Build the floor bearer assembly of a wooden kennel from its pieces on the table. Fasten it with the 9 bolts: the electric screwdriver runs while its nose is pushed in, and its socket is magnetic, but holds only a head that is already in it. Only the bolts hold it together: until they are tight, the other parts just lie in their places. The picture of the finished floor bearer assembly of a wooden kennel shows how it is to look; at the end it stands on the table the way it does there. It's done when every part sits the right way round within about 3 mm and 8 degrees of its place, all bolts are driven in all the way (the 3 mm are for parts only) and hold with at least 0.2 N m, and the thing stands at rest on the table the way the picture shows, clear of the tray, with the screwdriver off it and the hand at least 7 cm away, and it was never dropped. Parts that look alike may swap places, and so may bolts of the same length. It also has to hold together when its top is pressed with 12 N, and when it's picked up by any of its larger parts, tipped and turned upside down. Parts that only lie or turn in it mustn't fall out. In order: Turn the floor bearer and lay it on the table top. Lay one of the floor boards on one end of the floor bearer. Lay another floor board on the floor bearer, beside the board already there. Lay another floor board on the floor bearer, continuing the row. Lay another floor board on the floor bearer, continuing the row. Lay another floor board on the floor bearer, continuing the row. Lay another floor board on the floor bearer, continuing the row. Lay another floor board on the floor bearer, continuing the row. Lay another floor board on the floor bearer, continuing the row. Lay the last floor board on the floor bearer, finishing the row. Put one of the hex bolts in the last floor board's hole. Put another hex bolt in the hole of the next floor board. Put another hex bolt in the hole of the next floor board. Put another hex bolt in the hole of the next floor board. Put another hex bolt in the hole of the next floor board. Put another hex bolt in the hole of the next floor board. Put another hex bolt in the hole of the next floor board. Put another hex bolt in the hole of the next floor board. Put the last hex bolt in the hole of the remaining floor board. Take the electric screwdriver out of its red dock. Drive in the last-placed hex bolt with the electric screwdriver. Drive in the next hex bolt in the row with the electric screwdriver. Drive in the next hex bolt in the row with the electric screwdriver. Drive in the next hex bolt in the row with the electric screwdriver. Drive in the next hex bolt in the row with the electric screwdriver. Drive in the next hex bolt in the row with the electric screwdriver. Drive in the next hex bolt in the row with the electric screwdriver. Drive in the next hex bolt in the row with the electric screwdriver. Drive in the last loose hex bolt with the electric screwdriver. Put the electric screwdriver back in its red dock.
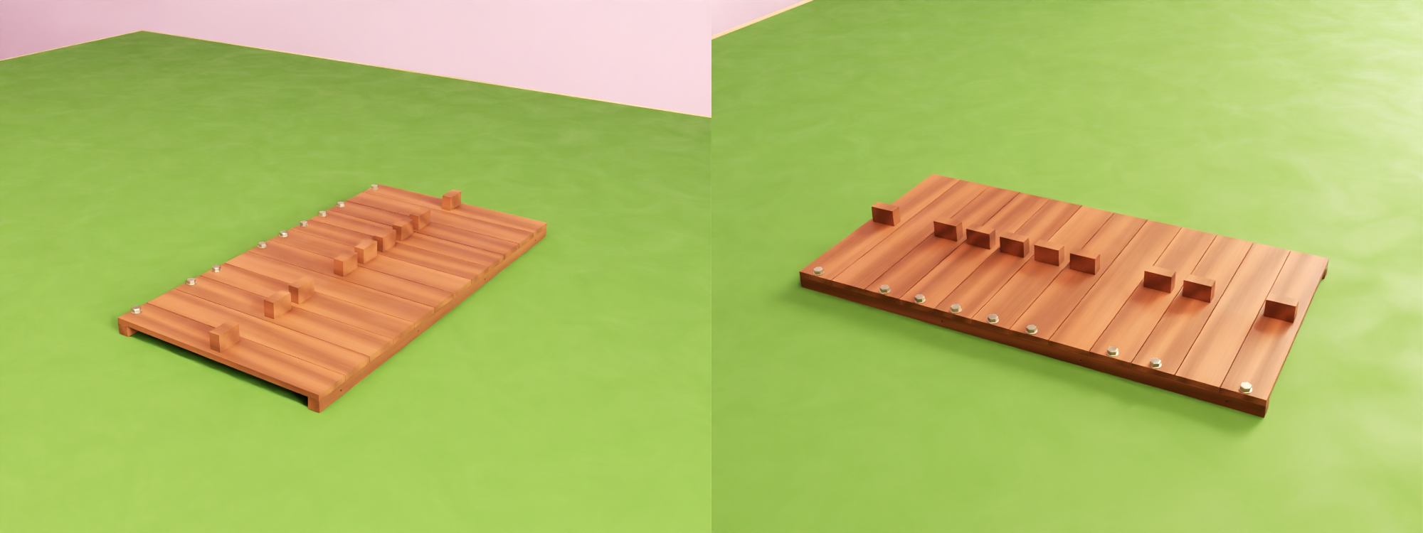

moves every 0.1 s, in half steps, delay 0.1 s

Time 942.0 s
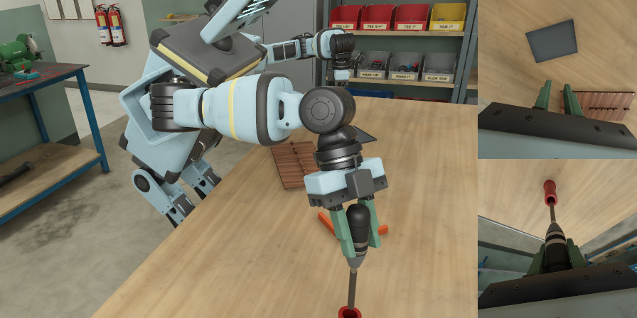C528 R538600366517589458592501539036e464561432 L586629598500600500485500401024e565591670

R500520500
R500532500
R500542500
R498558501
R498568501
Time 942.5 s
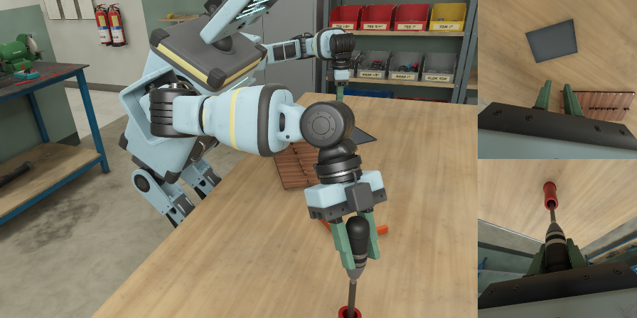C528 R538607366517589458592501539036e463564431 L586629598500600500485500401024e565591670

R498570501
R499566503
R499554503
R501538502
R501526502
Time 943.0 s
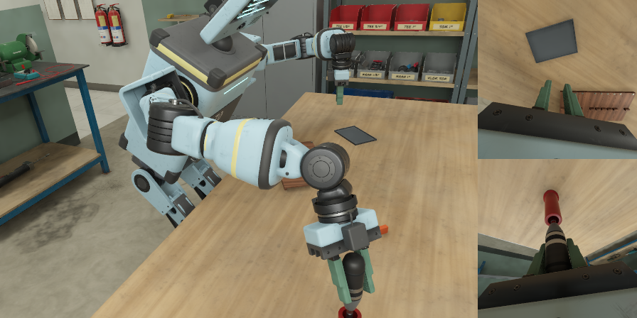C528 R537625366517589458592501539036e461571429 L586629598500600500485500401024e565591670

R499518503
R498514501
R500512500
hold
hold
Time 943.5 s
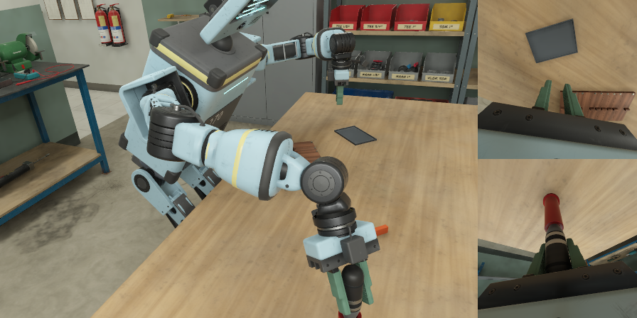C528 R538631366518589458592501539036e462573428 L586629598500600500485500401024e565591670

hold
hold
hold
R499500503500500500526
hold
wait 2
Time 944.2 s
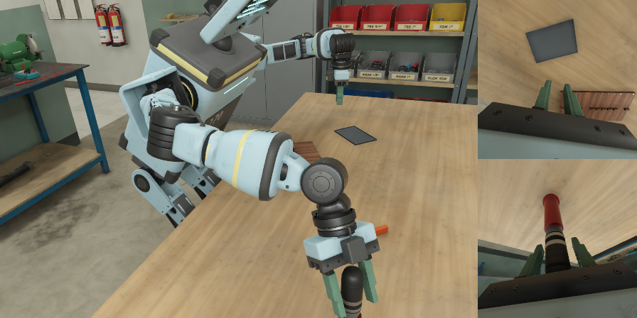C528 R538631367518589457592501539061e461573428 L586629598500600500485500401024e565591670

R499496498
R500478500
R501454502e502476504
R501430502
R499416503
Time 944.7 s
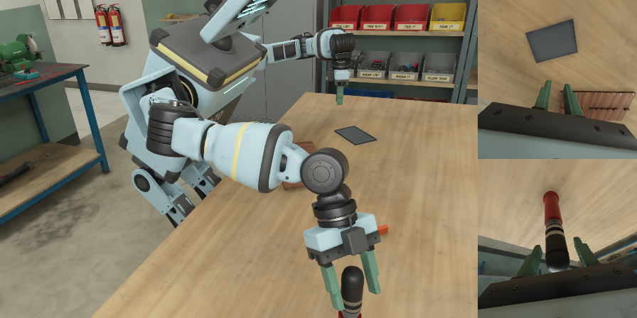C528 R538624367517589457592501539062e461571429 L586628598500600500485500401024e565591670

R498422501
R499432498
R502454499
R500472500
R500488500
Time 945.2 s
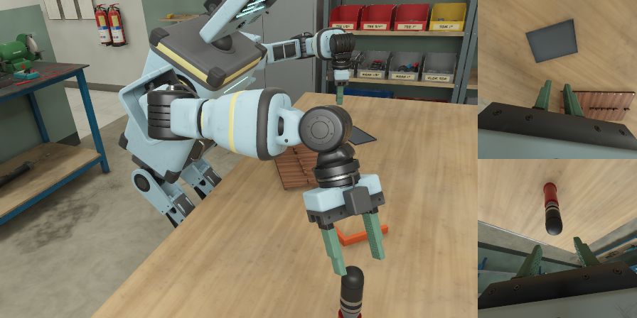C528 R537608367518589458592501539062e462564431 L586629598500600500485500401024e565590670

hold
hold
hold
hold
hold
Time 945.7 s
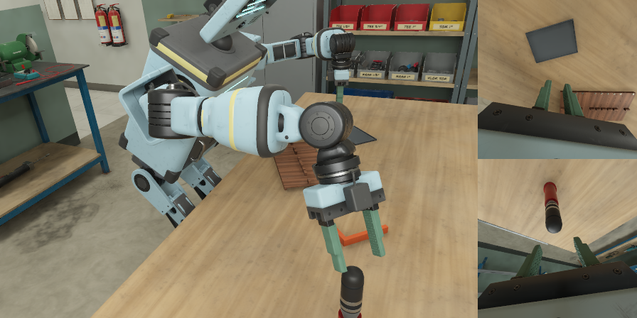C528 R537606367517589458592501539062e462564431 L586629598500600500485500401024e565590670

hold
hold
hold
hold
hold
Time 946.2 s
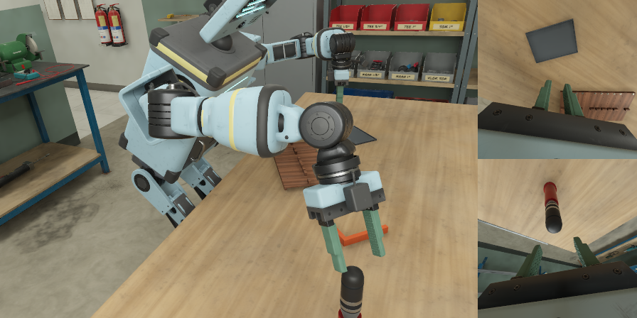C528 R537606367517589458592501539062e462564431 L586629598500600500485500401024e565590670

done
